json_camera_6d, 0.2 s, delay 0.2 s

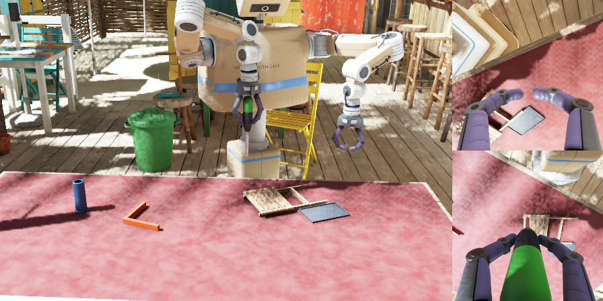R 76 -104 1704, -1 93 37, 94 -11 32, 28, tips 0 -24 145, 0 21 146. L 456 0 1824, -1 93 37, 92 15 -36, 12, tips 0 15 130, 0 -14 130. Base. Camera 828, 0 -93 -37
{"right": {"position": [0.076, -0.104, 1.704], "rotation": [-0.337, -0.348, 0.875, 0.942, -0.114, 0.317], "gripper": 0.028, "thumb": [0.000, -0.024, 0.145], "index": [0.000, 0.021, 0.146]}, "left": {"position": [0.456, 0.000, 1.824], "rotation": [0.394, -0.339, 0.854, 0.919, 0.155, -0.363], "gripper": 0.012, "thumb": [0.000, 0.015, 0.130], "index": [0.000, -0.014, 0.130]}, "base": [0.000, 0.000, 0.000]}

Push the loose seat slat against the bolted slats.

{"right": {"position": [0.075, -0.106, 1.704], "rotation": [-0.336, -0.347, 0.876, 0.942, -0.115, 0.316], "gripper": 0.014, "thumb": [0.000, 0.002, 0.134], "index": [0.000, -0.015, 0.127]}, "left": {"position": [0.455, 0.000, 1.824], "rotation": [0.396, -0.340, 0.853, 0.918, 0.153, -0.365], "gripper": 0.012, "thumb": [0.000, 0.015, 0.130], "index": [0.000, -0.014, 0.131]}, "base": [0.021, 0.068, 0.103]}
